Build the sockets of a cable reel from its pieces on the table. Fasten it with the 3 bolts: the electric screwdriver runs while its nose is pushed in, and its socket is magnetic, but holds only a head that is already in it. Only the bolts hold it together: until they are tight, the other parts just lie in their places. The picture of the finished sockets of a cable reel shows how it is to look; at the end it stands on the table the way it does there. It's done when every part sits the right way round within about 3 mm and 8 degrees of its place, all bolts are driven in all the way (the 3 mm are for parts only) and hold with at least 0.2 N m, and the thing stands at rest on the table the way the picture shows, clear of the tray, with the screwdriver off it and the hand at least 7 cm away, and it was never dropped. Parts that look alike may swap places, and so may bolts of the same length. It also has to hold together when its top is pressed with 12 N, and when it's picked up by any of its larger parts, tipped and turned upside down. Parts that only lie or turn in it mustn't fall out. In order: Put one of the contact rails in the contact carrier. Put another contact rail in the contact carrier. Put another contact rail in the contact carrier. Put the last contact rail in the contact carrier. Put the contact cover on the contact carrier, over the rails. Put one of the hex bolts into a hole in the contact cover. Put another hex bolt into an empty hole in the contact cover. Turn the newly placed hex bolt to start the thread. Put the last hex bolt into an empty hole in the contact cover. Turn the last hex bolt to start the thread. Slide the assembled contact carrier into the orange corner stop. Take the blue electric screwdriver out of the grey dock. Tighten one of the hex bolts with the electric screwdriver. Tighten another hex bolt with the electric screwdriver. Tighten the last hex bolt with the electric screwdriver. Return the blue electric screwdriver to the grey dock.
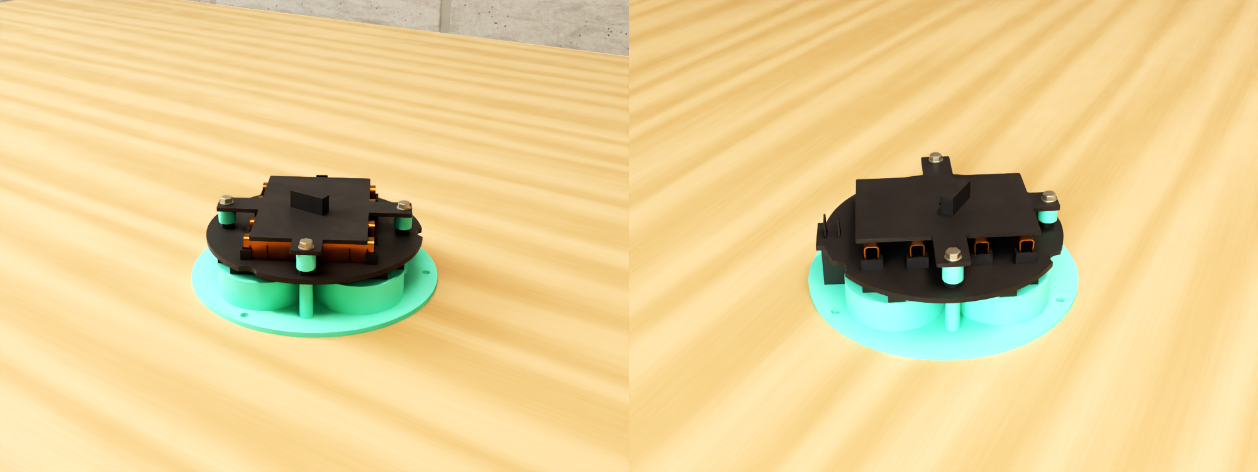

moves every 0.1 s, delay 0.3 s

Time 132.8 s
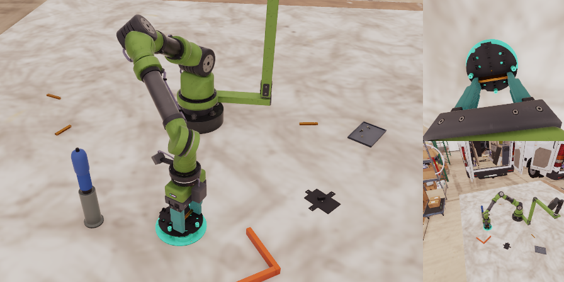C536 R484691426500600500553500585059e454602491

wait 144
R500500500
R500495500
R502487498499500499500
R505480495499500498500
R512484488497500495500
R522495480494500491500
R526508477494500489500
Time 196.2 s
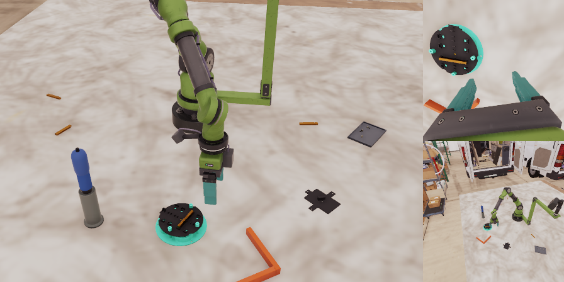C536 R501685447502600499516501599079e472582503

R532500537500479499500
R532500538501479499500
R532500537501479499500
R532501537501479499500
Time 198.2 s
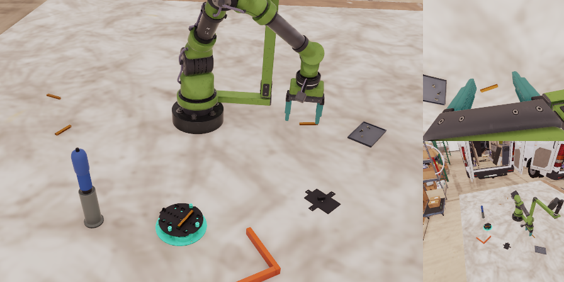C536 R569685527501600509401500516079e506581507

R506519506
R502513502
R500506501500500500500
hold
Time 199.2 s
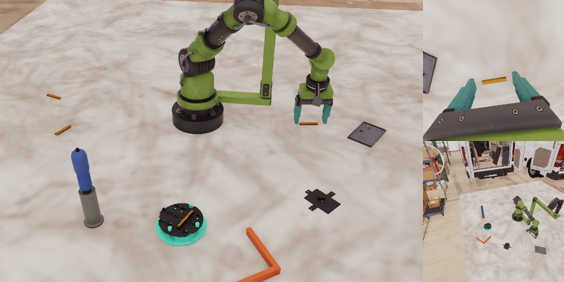C536 R577694536500599510400500499079e520589505

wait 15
R500500500500500500494
R500503500
R500507500
R500509500500501500504
R500507500
R500505500
R500504500
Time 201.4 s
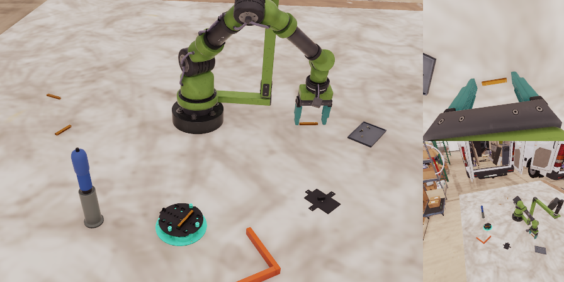C536 R577695536500599510400500499073e521590505

R501503500
R501503500
hold
R500501500
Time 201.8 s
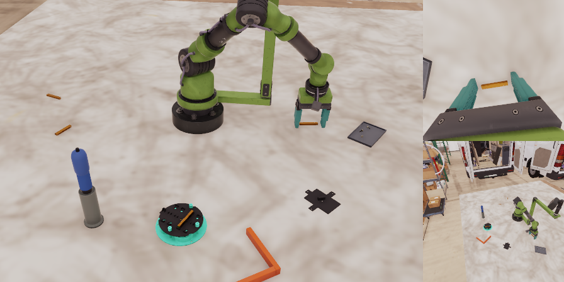C536 R577698536500599510400500500073e522591504

R500500500500500500460
R500500500500500500460
R500500500500500500460
hold
R501500500500500499460
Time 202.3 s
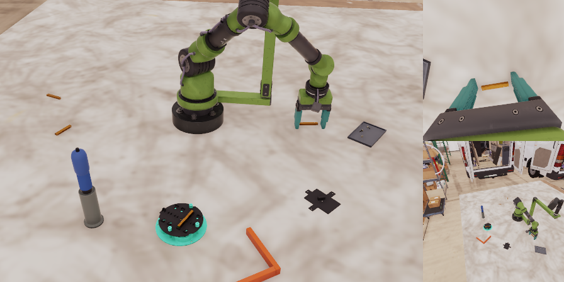C536 R577699536500599510400500500073e523591504

R500500500500500499490
R500500500500500500490
R500501500500500500490
hold
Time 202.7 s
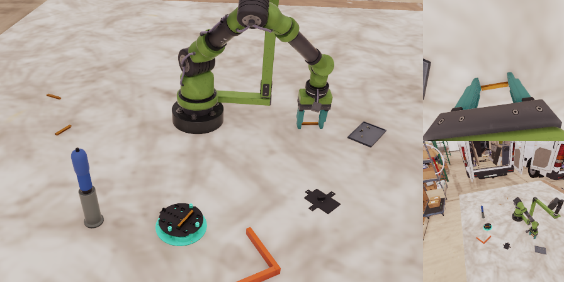C536 R577699536500599510400501500059e523591504

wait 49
R500500500
R500496499
R499490498
R495486490497501500500
R490487480494503501500
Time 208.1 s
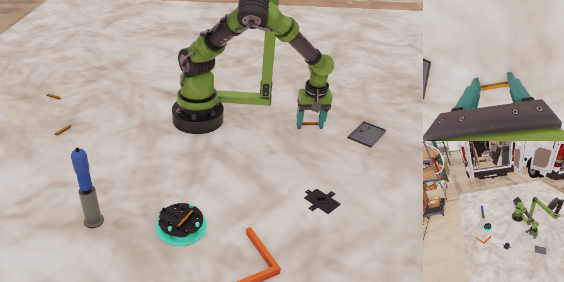C536 R577699536500599510400500500059e523591504

R486491469490505501500
R481496461488507501500
R478497457486508501500
R477498456484508502500
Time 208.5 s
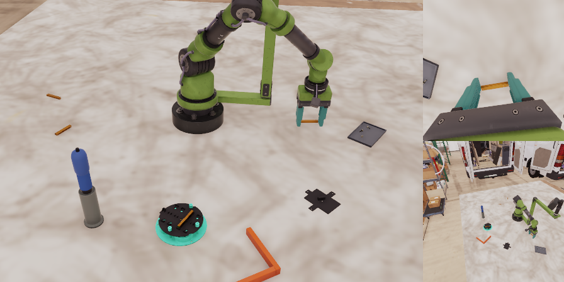C536 R575694532501600506400501502059e518587506

R476498455482509503500
R474497456481510503500
R472496458480511504500
R471496459478512506500e506499507
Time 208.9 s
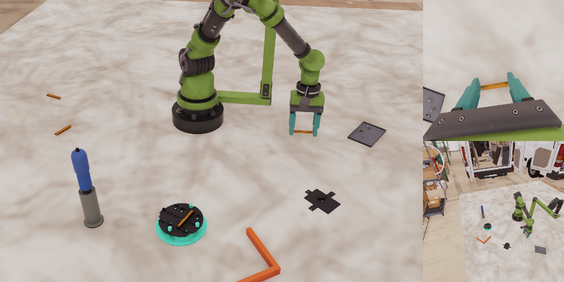C536 R567692517499599489401500511059e512581512

R469496460476513508500
R466496463475514510500
R465495469474515511500
R466495476473515513500e530520492
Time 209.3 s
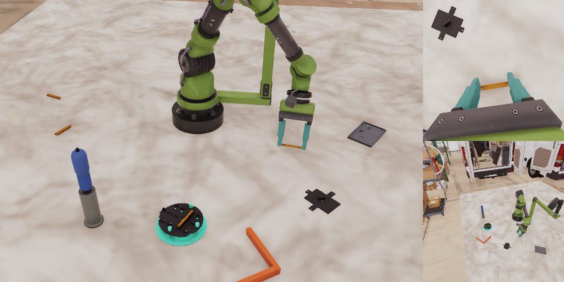C536 R554691496488591459404500528059e512578517

R468496489475515514500e533527485
R472497502477514514500e534531485
R479501510482511512500e531532488
R485507511488508510500e527531489
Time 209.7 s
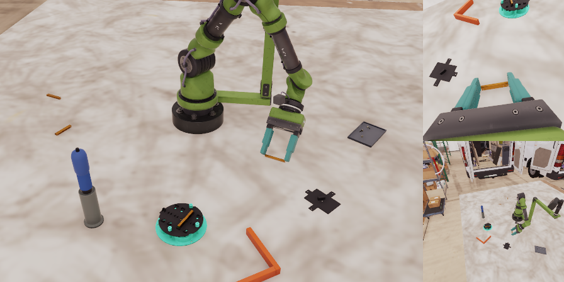C536 R540689482464566434412500548059e522583516

R491510508493505506500e518525490
R496509504
R499508501e503510491
R500506500
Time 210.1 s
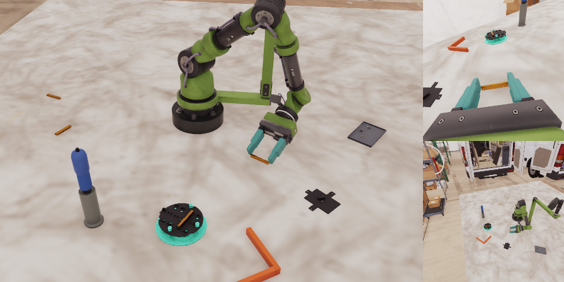C536 R530689485443540428421500562059e534596511

R500504500e500506493
hold
hold
hold
